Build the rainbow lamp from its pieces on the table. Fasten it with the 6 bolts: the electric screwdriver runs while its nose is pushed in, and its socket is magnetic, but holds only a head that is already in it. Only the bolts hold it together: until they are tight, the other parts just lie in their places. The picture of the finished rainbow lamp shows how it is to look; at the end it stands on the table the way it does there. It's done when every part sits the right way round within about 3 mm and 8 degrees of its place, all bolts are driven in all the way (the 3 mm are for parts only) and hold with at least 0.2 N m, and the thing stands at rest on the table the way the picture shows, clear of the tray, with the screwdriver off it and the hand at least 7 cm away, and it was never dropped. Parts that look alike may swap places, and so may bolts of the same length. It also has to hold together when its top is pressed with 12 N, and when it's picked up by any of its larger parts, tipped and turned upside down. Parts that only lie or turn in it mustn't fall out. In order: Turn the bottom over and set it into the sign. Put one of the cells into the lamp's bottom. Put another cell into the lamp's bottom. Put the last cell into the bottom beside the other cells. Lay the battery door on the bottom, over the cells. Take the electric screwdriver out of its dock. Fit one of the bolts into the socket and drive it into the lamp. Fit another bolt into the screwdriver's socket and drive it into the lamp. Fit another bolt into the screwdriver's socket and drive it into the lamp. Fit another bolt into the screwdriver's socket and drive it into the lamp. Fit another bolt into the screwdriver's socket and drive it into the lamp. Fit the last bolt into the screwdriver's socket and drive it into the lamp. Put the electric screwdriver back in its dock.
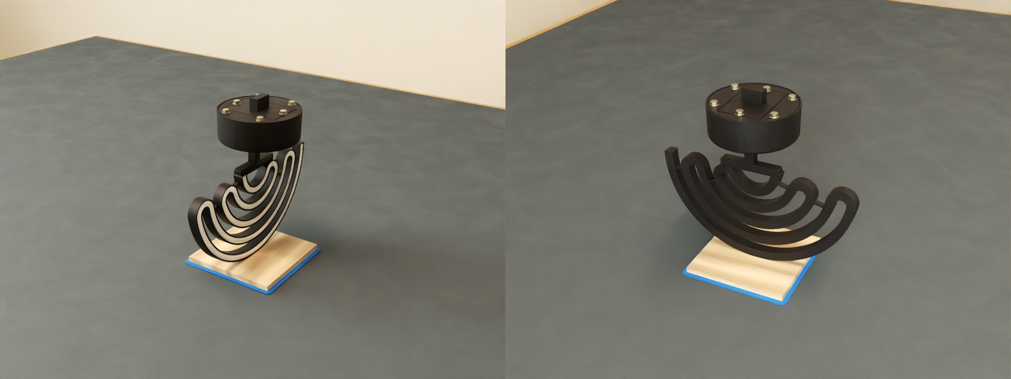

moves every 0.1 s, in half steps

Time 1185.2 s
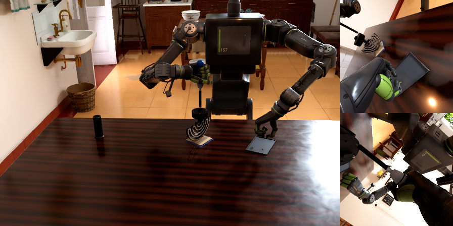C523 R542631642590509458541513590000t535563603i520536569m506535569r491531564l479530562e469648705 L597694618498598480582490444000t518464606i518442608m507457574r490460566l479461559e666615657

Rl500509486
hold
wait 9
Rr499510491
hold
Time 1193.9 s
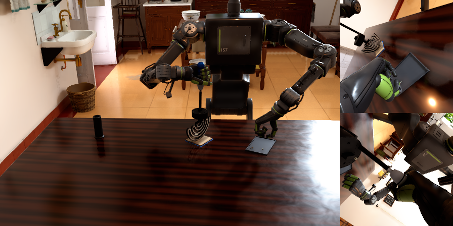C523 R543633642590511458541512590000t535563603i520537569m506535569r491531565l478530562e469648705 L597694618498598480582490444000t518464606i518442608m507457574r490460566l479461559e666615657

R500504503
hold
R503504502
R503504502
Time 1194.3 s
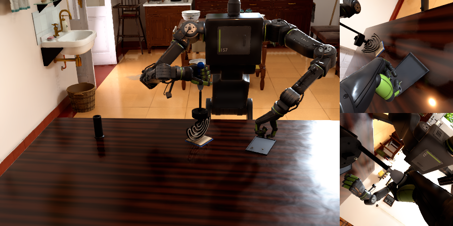C523 R543633642590510458541512590000t535563603i520536569m506535569r491531564l478530562e469648705 L597694618498598480582490444000t518464606i518442608m507457574r490460566l479461559e666615657

hold
Rl501509486
hold
R502504501
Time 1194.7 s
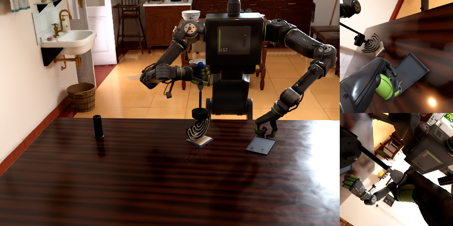C523 R543633642590510458541512590000t535563603i520536569m506535569r491531564l478530562e469648705 L597694618498598480582490444000t518464606i518442608m507457574r490460566l479461559e666615657

hold
R503504502
Rr499510491
hold
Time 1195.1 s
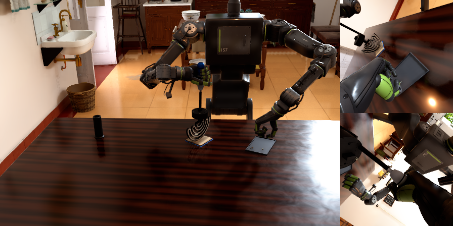C523 R543633642590511458541512590000t535563603i520537569m506535569r491531564l479530562e469648705 L597694618498598480582490444000t518464606i518442608m507457574r490460566l479461559e666615657

hold
R503504502
hold
Rl500509486
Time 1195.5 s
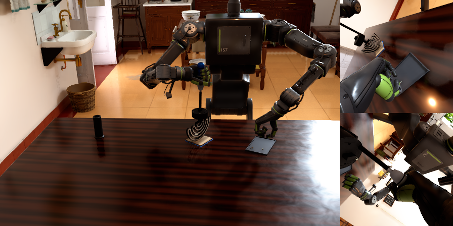C523 R543633642590511458541512590000t535563603i520537569m506535569r491531564l479530562e469648705 L597694618498598480582490444000t518464606i518442608m507457574r490460566l479461559e666615657

hold
R502504501
hold
R503504502
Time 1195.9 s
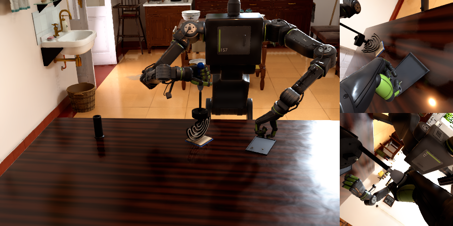C523 R542633642590511458541512591000t535563603i520537569m506536570r491531565l478530562e469648704 L597694618498598480582490444000t518464606i518442608m507457574r490460566l479461559e666615657

hold
Ri501508488
hold
Re641598479
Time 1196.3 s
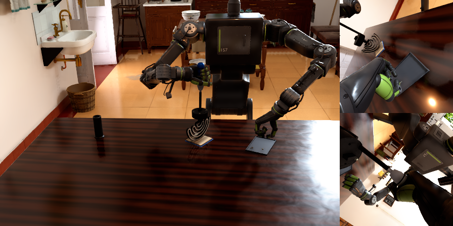C523 R542634642590511458541512590000t535563603i520537569m506535570r491531565l478530562e469648705 L597694618498598480582490444000t518464606i518442608m507457574r490460566l479461559e666615657

hold
Rm499509486
R504502501r500510490
R500498503
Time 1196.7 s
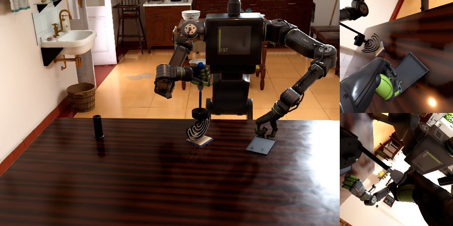C523 R543633642590511458540512591000t535563603i520537569m505535570r491531565l478530562e486660701 L597694618498598481582490444000t518464606i518442608m507457574r490460566l479461559e666615657

R504498505499502502500m500509486
R513502506497502508500
R525508510496502517500r499510491
R534512511494500525500
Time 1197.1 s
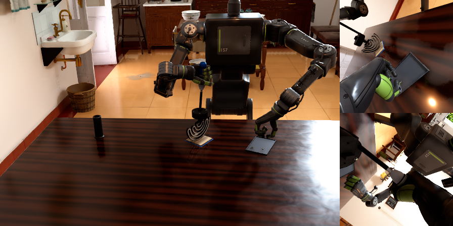C523 R545634643589516457540517590000t535563603i520536569m505535569r491531564l478530562e486659701 L597694618498598481582490444000t518464606i518442608m507457574r490460566l479461559e666615657

R536514511492500529500
R536516511494502530500e484480489
R535520510495500528500e478476487
R532522510493500527500
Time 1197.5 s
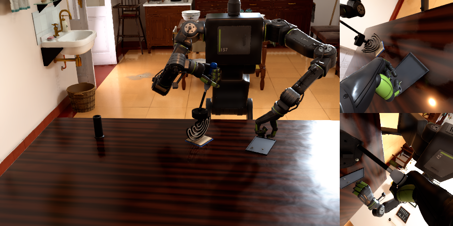C523 R553638644583534457534530589000t535563603i520536569m505535569r491531564l478530562e483655697 L597694618498598480582490444000t518464606i518442608m507457574r490460566l479461559e666615657

R530522509493500527500
R527516507496500524500r498510491
R517504507497500515500m501509486
R510488507498500506500
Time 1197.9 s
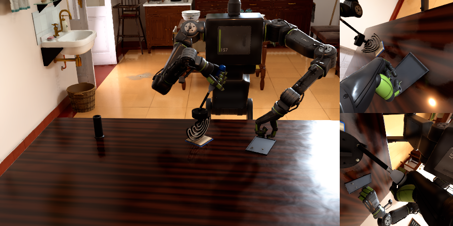C523 R558643645576547455527539588000t535563603i520537569m505535569r491531564l478530562e484652693 L597694618498598481582490444000t518464606i518442608m507457574r490460566l479461559e666615657

R508478506
R508480506
hold
R500494503m500509486
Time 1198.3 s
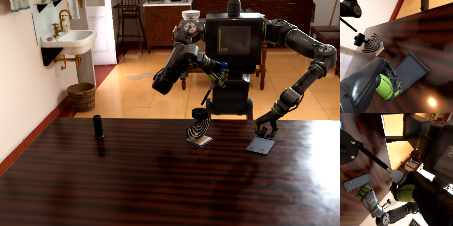C523 R560640646575548455527540588000t535563603i520537569m506535569r491531564l478530562e485651691 L597694618498598480582490444000t518464606i518442608m507457574r490460566l479461559e666615657

hold
hold
Ri500508489
hold
hold
Rr499510491
hold
hold
hold
Ri501508488
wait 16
Rm499509486
hold
Ri501508488
Rm500509486
hold
hold
hold
hold
hold
Rr500511491
hold
Rl501509487
hold
Rm501509486r499510491
hold
Rr498510491
hold
hold
Rm500509486
hold
hold
hold
hold
hold
hold
hold
Rl500509487
hold
hold
Rm499509486
hold
hold
hold
hold
Rm500509486
hold
hold
hold
hold
hold
Rm501509486
hold
hold
hold
Rr499510490
hold
hold
hold
Rm500509486
hold
hold
hold
hold
Rr499510491
hold
Rl500509486
hold
hold
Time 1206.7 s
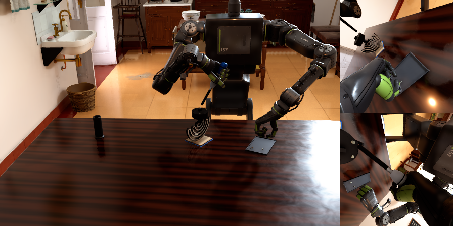C523 R560640646576547455527540588000t535563603i520537569m506535569r491531564l478530562e485651691 L597694618498598480582490444000t518464606i518442608m507457574r490460566l479461559e666615657

hold
Rm499509486
hold
hold
hold
hold
hold
Rm500509486
hold
hold
hold
hold
Rm501509485
Rr498510491
hold
hold
hold
Rm500510487
hold
Rr499510491
hold
hold
Rm499510488
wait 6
Rm500511488
hold
hold
Rm500510488
hold
hold
hold
hold
Ri501507487
Rm500509487
hold
Rr499510490
hold
hold
Rm500509486
hold
hold
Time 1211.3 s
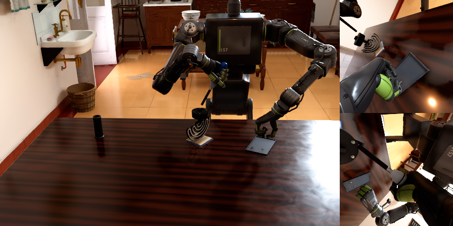C523 R560640646576547455527540588000t535563603i520537569m506536570r491531564l478530562e485651691 L597694618498598480582490444000t518464606i518442608m507457574r490460566l479461559e666615657

hold
hold
hold
hold
hold
Rr499511491
Ri501508488m501509486
hold
hold
hold
Rm500509486
hold
hold
Ri500508488
Rr499510491
hold
hold
hold
Ri501508488
Rm500509486l501509487
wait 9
Lt500497500i501504500
R504490498 L508494496500494497500t500496500i501505500
R508482489m499509485 L516492487498486496500t500496500i501505500
R511478471e499470470 L519492484496484495500t500497500i500504499
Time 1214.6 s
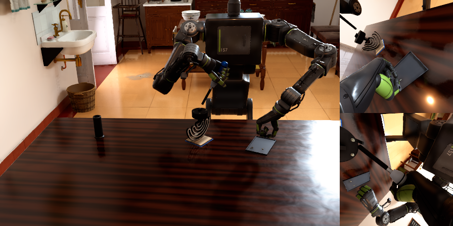C523 R560638645576547455527540588000t535563603i520537569m505535570r491531564l479530562e486650689 L599694616501598480585489448000t518461606i519446608m507457574r490460566l479461559e667614657

R510478454e496458463 L517496485496486495500t500497500
R509482435l500509487 L515498486498488496500t500500499
R513486421 L512500486498490499500t501493495i502509495m500500498r500500499l500500499
R521490414500504500500m500510487 L507502493498494499500t503484489i504516489m500500497r500500497l500500497
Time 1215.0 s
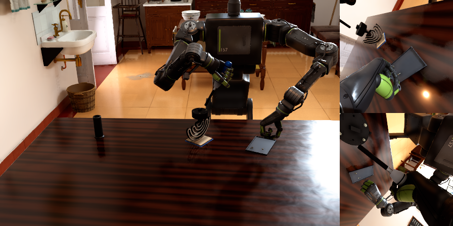C523 R563635630576547455527540588000t535563603i520537569m505535568r491531565l478530562e489642680 L602694613505598478589486456000t518460606i519448608m507457574r490460566l479461559e668613658

R526496413502508501500r498510490 L503502500t504477483i506522482m500500497
R529500413503516502500 L500500503t504477482m500500497r500500497
R532502412506524502500 Lt504476482m500500497r500500497l501499498
R531508414510530502500l500509486e533460467 Li505521482m500500497l501499498
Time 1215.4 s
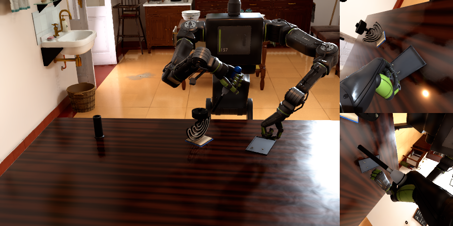C523 R569635610570549449536537586000t535563603i520537569m505535568r491531564l478530562e499634670 L603694612506597478589485457000t518459606i519450607m507457570r490460562l479460556e668613658

R528512415512538504500m500510488 Lm500500497r500500497l500499498
R525518415513544502500 L499498502t504477482i505520483m500500497r500500497l500500498
R526522418514548500500 Lt504478483i505520484m500500497l500500498
R523530421516550501500 Lm500500497r500499498l500499498
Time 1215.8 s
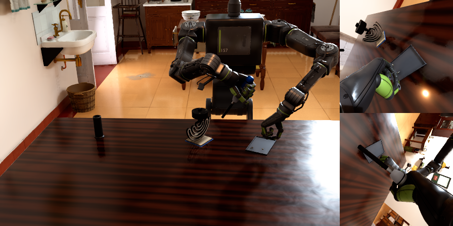C523 R575641590552556436561528574000t535563603i520537569m505535568r491531564l478530562e508627665 L603694612506597478589485457000t518458606i519449607m507457566r490460559l479460553e669613658

R521534427515550503500r499510491 Lm500499498r500499498
R516540438515552503500 Lt504478484m500499498l500499499
R513546446516552501500m500511489e540478491 Lr500499499
R508552457517552500500e535476492 Li505519485r499498499
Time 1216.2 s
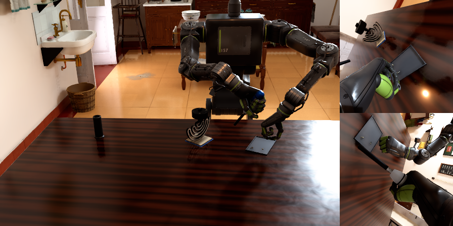C523 R578651574525566429584521549000t535563603i520537569m505535568r491531564l478530562e519623662 L603694612506597478589485457000t518458606i519449608m507456564r490459557l479458552e669613658

R502554465516554501500e533478494 Lt503479485i504518485
R500556476516552501500e529486496 Lt503480485i504518486
R498560486516552501500e531490497 Lt503481486i504517486r500500501
R494564498517552500500e527496499 Lm499500501
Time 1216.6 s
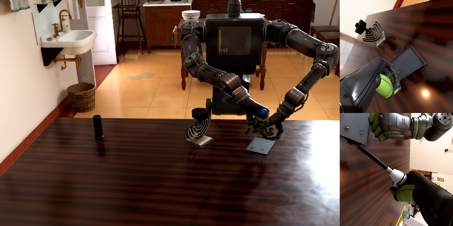C523 R577665567496575434597518515000t535563603i520537569m506535569r491531564l478530562e525620661 L603695612506597478589485457000t518458607i519449608m507456564r490457557l478458552e668613658

R493562507517552500500 Li504518486
R490568518517552500500e522504503 Lt504479484i505519484
R490568525516550501500m500511489 Li504519485
R486562527514544500500r500510490
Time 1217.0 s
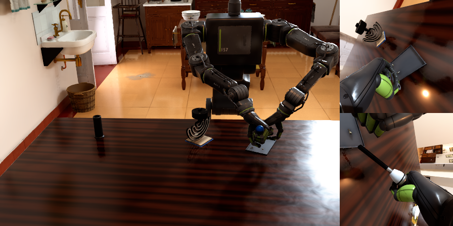C523 R574681569472582450596520479000t535563603i520537569m506535569r491531564l478530562e529620662 L603694612506597478589485457000t518458606i519449608m506456564r490457557l478458552e668613658

R491556530513536499500 Lt503481486i504518486
R492544529510526500500 Li504517486
R494532525507518500500 Lt503480485i504518485
R498520520504510501500 Li504519485
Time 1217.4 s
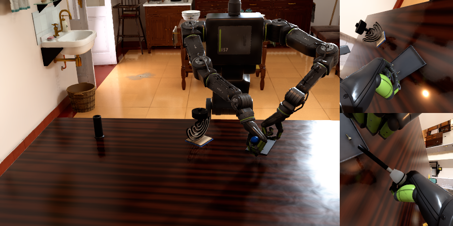C523 R572692575463585464589522461000t535563603i520537569m506535569r491531564l478530562e531625663 L603694612506597478589485457000t518458606i519449608m506456564r490457557l478458552e668613658

R501508513 Lt503479484
R500500507m500511490r499510491 Lt503481486i504518486
R498498506500500497500 Li504517486
hold
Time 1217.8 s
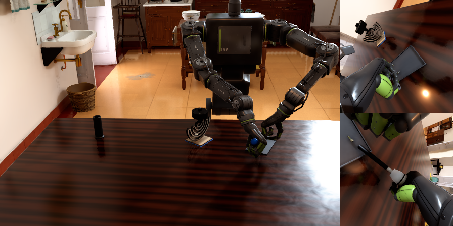C523 R573694576463586464589522459000t535563603i520537569m506535569r491531565l478530562e532626664 L603694612506597478589485457000t518458606i519449608m506456564r490457557l478458552e668613658

Ri501507488 Lt503479485i504519485
Lt504479484
Rr498510490 Lt503481486i504518486
Li504517487
hold
Li504517486
hold
Li504518486
Ri501507487m499511489 Lt503480485
Lt503480486
Rr499510490 Lt503481486i504517486
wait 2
Lt504479484i505519485
Rl501509485
hold
Rm500511490 Lt503481486i504517486
hold
Lt503479485i504518485
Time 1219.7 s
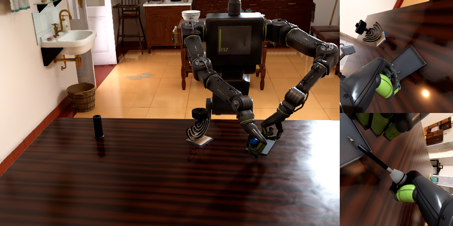C523 R573694576463586464589522459000t535563603i520537569m505535569r491531564l479530562e531626664 L603694612506597478589485457000t518458606i519449608m506456564r490457557l478458552e668613658

Lt504479484i505519485
Lt503480486i504518486
Rl500509486 Lt503481486i504517486
hold
Rm500510488
Li504518486
hold
Rr500510491
Li504517486
hold
Rr499510491
Li504518486
hold
Rm500510487
Ri500507487 Li504517486
hold
hold
Li504518486
hold
Rr498510491
Li504517486
Rm500511489
hold
Li504518486
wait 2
Rr499510491 Li504517486
Ri501507487
hold
Li504518486
hold
Rm500511490
Li504517486
hold
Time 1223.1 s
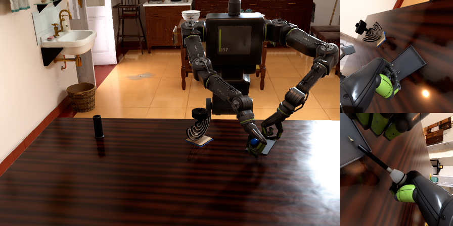C523 R573694576463586464589522459000t535563603i520537569m506535569r491531564l478530562e531626664 L603694612506597478589485457000t518458607i519449608m506456564r490457557l478458552e668613658

hold
Li504518486
Rm499511490
hold
Li504517486
hold
Rl501509487
Rm500510488r500510490 Li504518486
hold
hold
Li504517486
Rr499510491
hold
Li504518486
Rm500510487l500509487
hold
Li504517486
hold
hold
Rr498510491 Li504518486
hold
hold
Li504517486
hold
Rm500511489
Rl500509486 Li504518486
hold
Rr499510490
Li504517486
hold
hold
Li504518486
hold
hold
Li504517486
hold
hold
Rr500510491 Li504518486
hold
hold
Rm500511490 Li504517486
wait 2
Rr499510490 Li504518486
hold
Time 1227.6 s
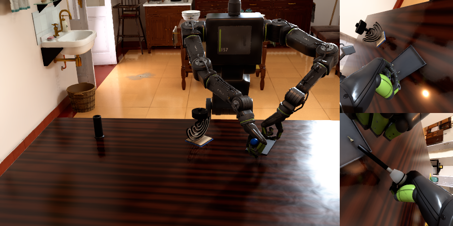C523 R573694576463586464589522459000t535563603i520537569m506535569r491531564l478530562e531626664 L603694612506597478589485457000t518458607i519449608m506456564r490457557l478458552e668613658

hold
Li504517486
Rm500510488r498510491
hold
Li504518486
hold
hold
Li504517486
hold
Rm500510487
Rr499510491 Li504518486
hold
hold
Li504517486
hold
hold
Li504518486
hold
hold
Li504517486
hold
Rr500510490
Rm500511489 Li504518486
hold
hold
Li504517486
Rr499510491
hold
Li504518486
Rl501509486
hold
Li504517486
Rr498510491
hold
Li504518486
hold
Rl500509486
Rm499511490 Li504517486
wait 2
Ri500508488 Li504518486
Rr499510490
Rm500510488
Li504517486
hold
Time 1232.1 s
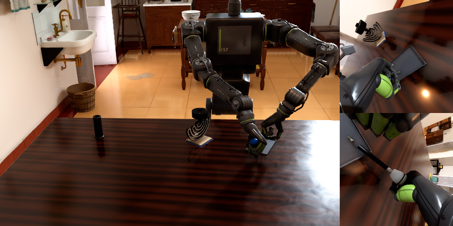C523 R573694576463586464589522459000t535563603i519537569m505536570r491531564l478530562e531626664 L603694612506597478589485457000t518458607i519449608m506456564r490457557l478458552e668613658

R498496506e502494497
R498500510502502501500 Li504518486
R498500513i501507488
R500502514m501510487
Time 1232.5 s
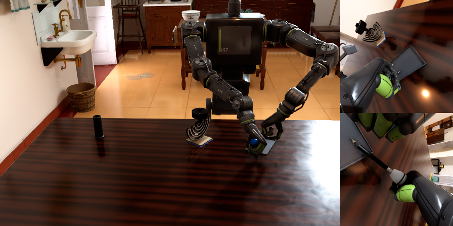C523 R573695577462586465588523459000t535563603i520537569m505536570r491531564l478530562e530625663 L603694612506597478589485457000t518458607i519449608m506456564r490457557l478458552e668613658

R499502512r500510491 Li504517486
R499500509
R498498506m500510487
R498498506 Li504518486
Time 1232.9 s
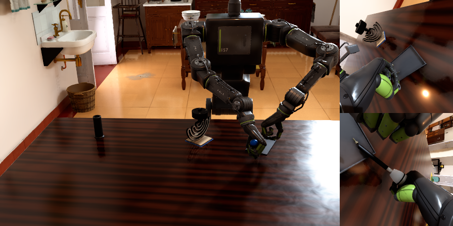C523 R573696578462586465588522459000t535563603i520537569m506535569r491531564l478530562e530626663 L603694612506597478589485457000t518458607i519449608m506456564r490457557l478458552e668613658

hold
Rr499510491
Li504517486
hold
hold
Ri501507487 Li504518486
Rm499511489r498510491
R499496504
Li504517486
hold
hold
Rm500511489 Li504518486
hold
hold
Rr499510490 Li504517486
hold
hold
Li504518486
hold
hold
Li504517486
hold
hold
Rr500510491 Li504518486
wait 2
R498496503 Li504517486
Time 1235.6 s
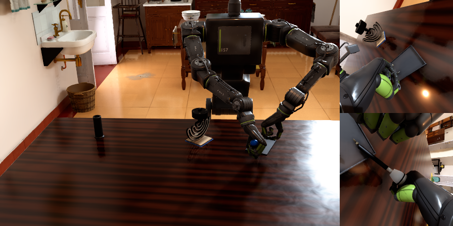C523 R573696578462586465588522459000t535563603i520537569m505535569r491531564l478530562e530626663 L603694612506597478589485457000t518458607i519449608m506456564r490457557l478458552e668613658

hold
Rm500511490
Rr499510491 Li504518486
hold
hold
Li504517486
Rm500510488
Rr498510490
Li504518486
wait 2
Rr499510491 Li504517486
Rm500510487
hold
Li504518486
hold
Rm500510487
